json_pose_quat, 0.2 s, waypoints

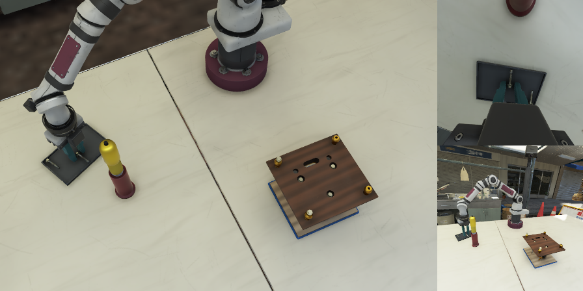R 82 -478 17, -6 -3 -100, 49 -87 0, 19. Camera 719 -395 1005, -45 21 -87, 43 90 0
{"arm": {"position": [0.082, -0.478, 0.017], "rotation": [0.008, 0.967, 0.254, -0.034], "gripper": 0.019}}

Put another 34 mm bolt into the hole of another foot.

{"arm": {"gripper": 0.000}}
